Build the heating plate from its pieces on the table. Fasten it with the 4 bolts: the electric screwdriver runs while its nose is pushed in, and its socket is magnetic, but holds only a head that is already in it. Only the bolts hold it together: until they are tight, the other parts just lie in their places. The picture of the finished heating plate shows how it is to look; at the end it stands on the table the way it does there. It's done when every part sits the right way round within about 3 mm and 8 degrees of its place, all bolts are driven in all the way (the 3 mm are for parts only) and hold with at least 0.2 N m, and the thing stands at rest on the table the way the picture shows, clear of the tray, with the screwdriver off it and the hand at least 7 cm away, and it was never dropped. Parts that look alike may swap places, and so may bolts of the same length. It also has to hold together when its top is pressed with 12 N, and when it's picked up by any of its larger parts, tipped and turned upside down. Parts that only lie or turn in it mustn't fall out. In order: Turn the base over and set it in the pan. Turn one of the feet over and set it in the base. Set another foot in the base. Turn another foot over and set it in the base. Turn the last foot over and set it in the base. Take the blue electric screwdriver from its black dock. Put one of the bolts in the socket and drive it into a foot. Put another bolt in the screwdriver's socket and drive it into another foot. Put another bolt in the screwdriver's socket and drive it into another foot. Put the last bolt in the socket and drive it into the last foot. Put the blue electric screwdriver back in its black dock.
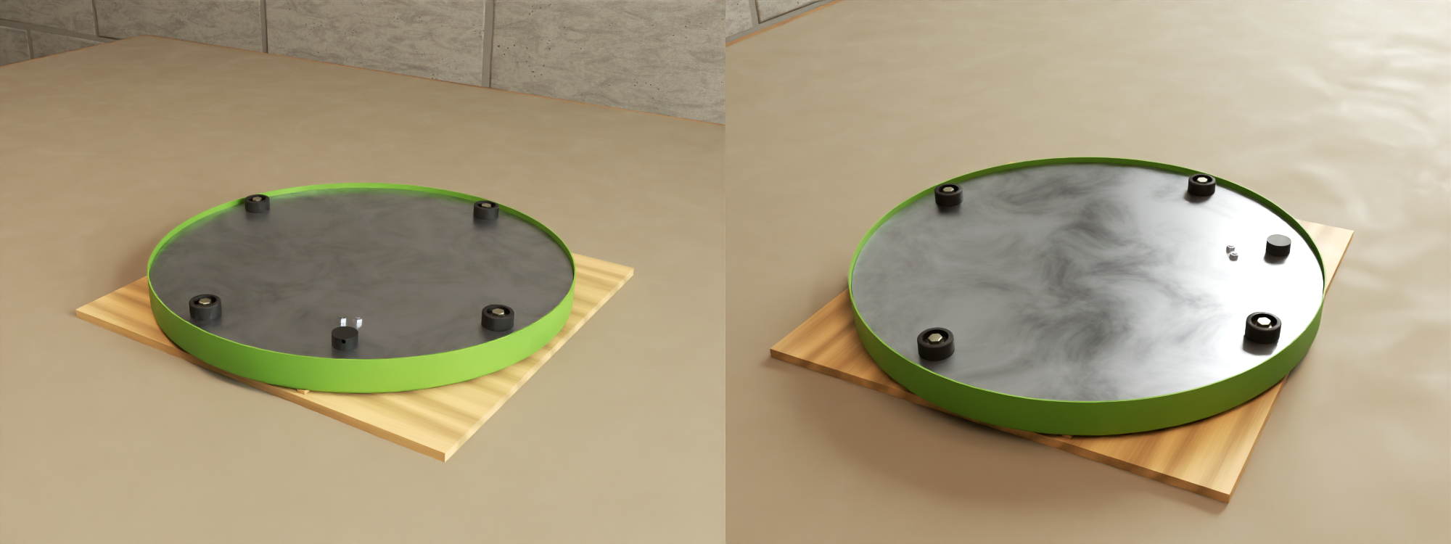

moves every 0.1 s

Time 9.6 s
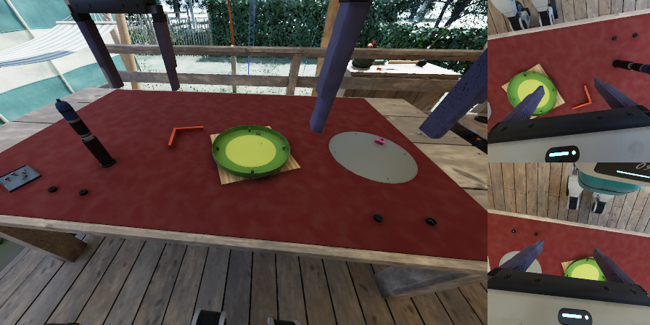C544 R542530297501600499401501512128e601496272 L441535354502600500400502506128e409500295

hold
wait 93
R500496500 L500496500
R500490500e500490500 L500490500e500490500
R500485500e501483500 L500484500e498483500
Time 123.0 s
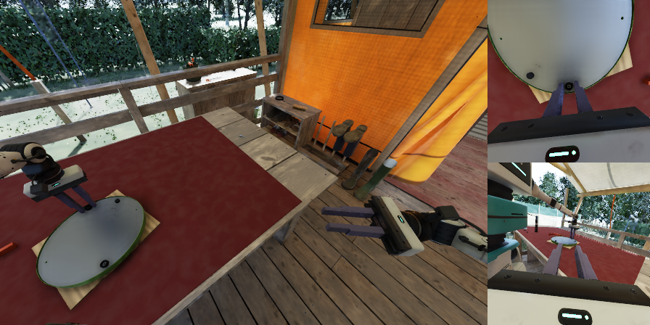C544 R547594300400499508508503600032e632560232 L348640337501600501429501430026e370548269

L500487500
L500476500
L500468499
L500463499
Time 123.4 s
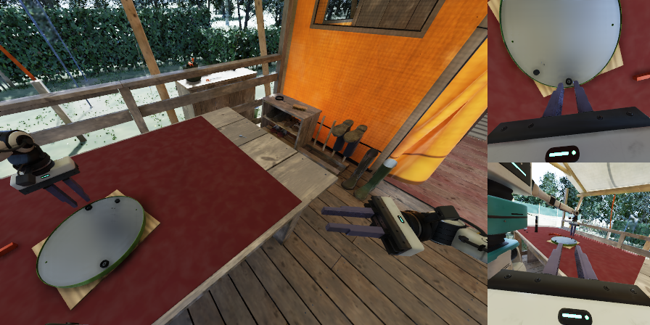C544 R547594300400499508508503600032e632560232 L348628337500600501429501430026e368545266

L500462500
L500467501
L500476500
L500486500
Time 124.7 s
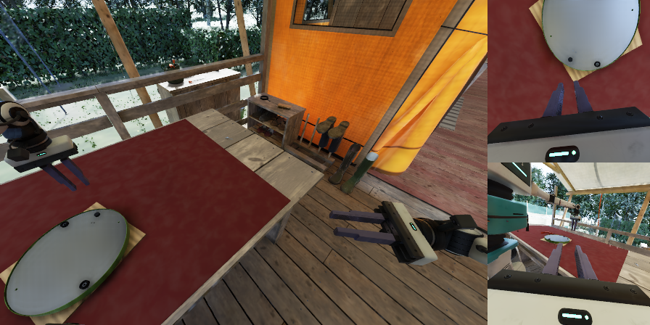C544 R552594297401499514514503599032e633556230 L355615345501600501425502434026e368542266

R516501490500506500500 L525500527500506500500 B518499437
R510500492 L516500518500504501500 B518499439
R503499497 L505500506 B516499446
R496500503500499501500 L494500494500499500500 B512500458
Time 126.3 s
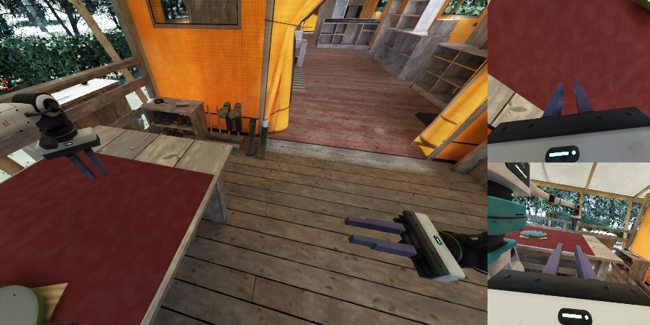C544 R558593293402499521521502598032e635549229 L365614354501600501421501439026e374541279

R498500500 L498501499 B451503434
R496500503500499501500 L493501496500499500500 B456503440
R493500506500497500500 L488501491500498500500 B462502449
R489500508500496500500 L484501486500497500500 B470501459
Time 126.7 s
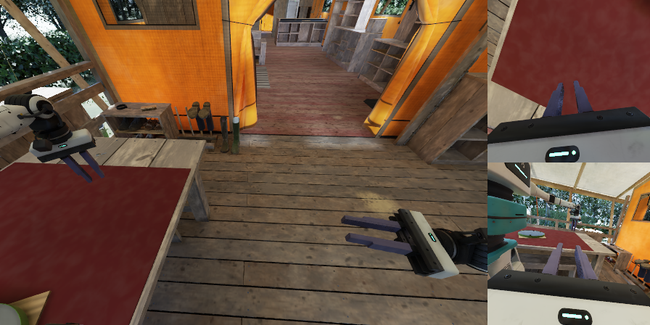C543 R556593294402499518518502598032e635551227 L361614351501600501422501437026e374541278

R487500510500496500500e497511512 L480501482500496500500 B479501471
R485500511500495500500 L477501479500495499500 B489501484
R482500512500495500500 L474502475500495499500 B495500498
R482501512499495500500 L474502472500494500500 B493499511
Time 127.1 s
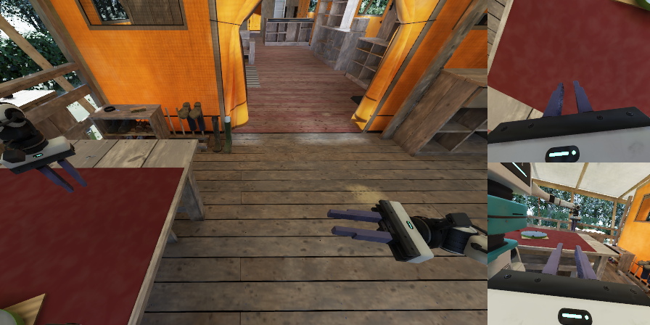C544 R549594298401499511511503599032e633557228 L351615340501600501427501431026e369541269

R483500510500494500500 L476500470500494500500 B485499523
R483499508500494500500 L477498469500494500500 B476499535
R482499508500495499500 L477499471500495499500 B468499545
R482500508500496499500 L478500473500495499500 B461498554
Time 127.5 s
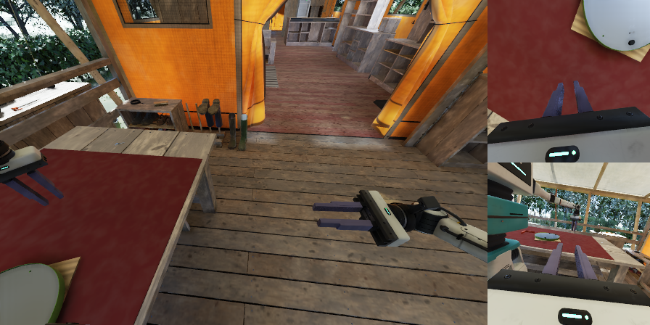C544 R542594303400499502502503600032e630564236 L340615327501600501434502425026e365540262

R484500506500496500500 L481500475500496500500 B455498562
R486499505500496500500 L484499477500496500500 B452497569
R489499505500497500500 L487499481500496500500 B450497573
R492500504501498500500 L491500487 B448496574
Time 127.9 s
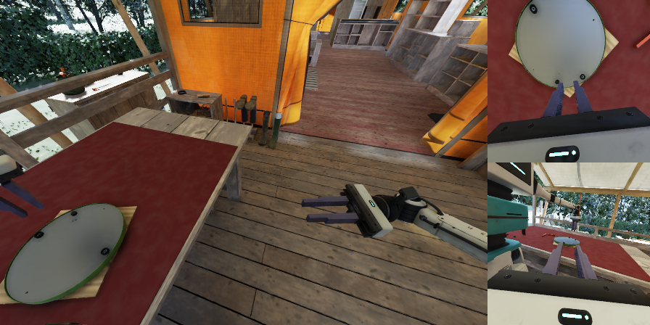C544 R536594305400499496496503600032e628568242 L334615318501600502438502421026e364539256

R496500501 L496500492500499500500 B448496574
R499500500 B450497572
R502501500 L502499502 B454497567
R505501499499501500500 L505500509500501500500 B459497560
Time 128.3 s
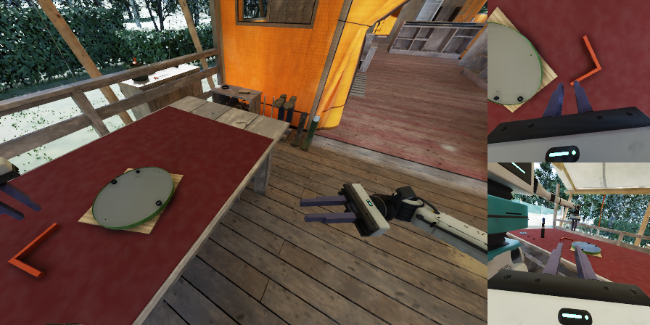C544 R536594305400499496496502600032e627569243 L334615318501600502439502421026e363538253

R510500497499503500500 L510500514500503500500 B464498552
R512500496500504500500 L513500518499504501500 B470499543
R513500495500504500500 L515500521499504501500 B478499532
R515501494500504500500 L518500525500504500500 B487500519
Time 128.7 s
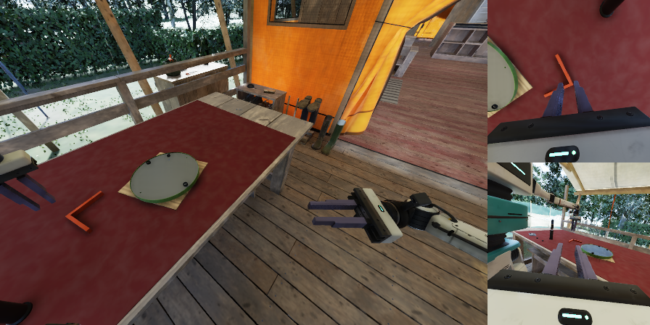C543 R541594303400499502502503600032e629566239 L340615326501600502434502425026e364539256

R518501493500505500500 L521500527500504500500 B495500507
R516500493500505500500 L521501527499505500500
R512500494500503500500 L516500521500504500500
R506500496500501500500 L509500511500502500500
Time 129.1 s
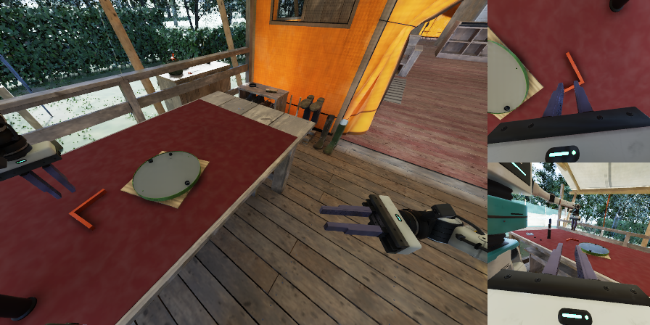C544 R547594300400499508508503600032e631561232 L347615336501600501430502429026e366541263

R502500498500501500500 L503500503
L501500501
hold
R500500500 L500500501
R501500500 L501500501
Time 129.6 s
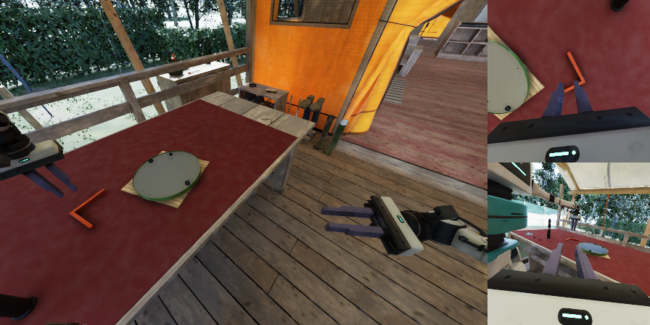C544 R547594300400499508508503600032e632561232 L348615336501600501429502429026e367541264

hold
R500500500 L500500500
hold
R498500500 L498500498 B501500505
R496500502500499500500 L495500494500499500500 B503500512
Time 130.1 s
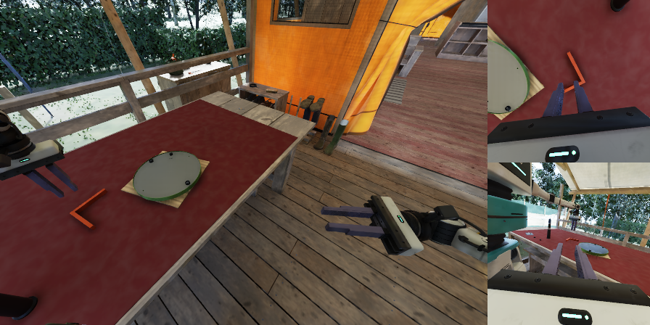C544 R547594300400499508508503600032e632561232 L348615336501600501429502429026e367541264

R493500504500497500500 L490500488500497500500 B504500520
R490500506500497500500 L487501484500497500500 B505500528
R489500506500497500500 L486501482500497500500 B507500536
R489500505500497500500 L486500482500497500500 B509500543
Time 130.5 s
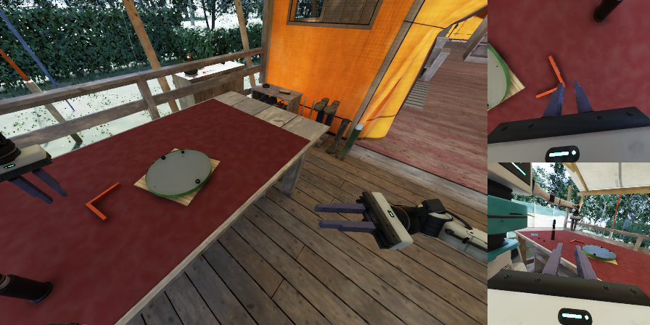C544 R543594302400499504504503600032e630564236 L342615330501600501433501426026e365540258

R490500506500497500500 L487500483500497499500 B510501550
R490500505500497500500 L488500483500497499500 B511501556
R490500504500497500500 L489500484500497500500 B512501561
R492500504500497499500 L491500486500497500500 B513501566
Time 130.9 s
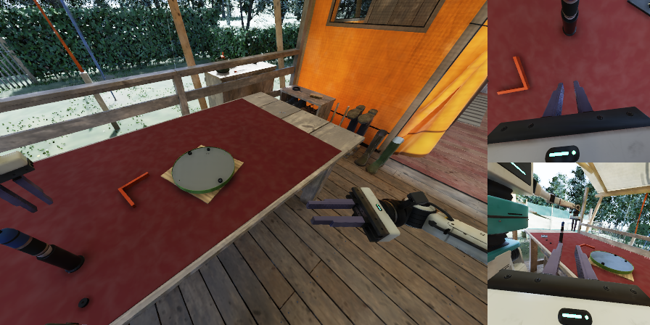C544 R539594304400499499499503600032e627567240 L337615322501600502436502423026e363539252

R494500504500498499500 L492500487500497500500 B514501571
R493500503500498500500 L493501488 B515501574
R494500502 L494500490500498500500 B516501577
R496500502500499500500 L495500492 B516501579
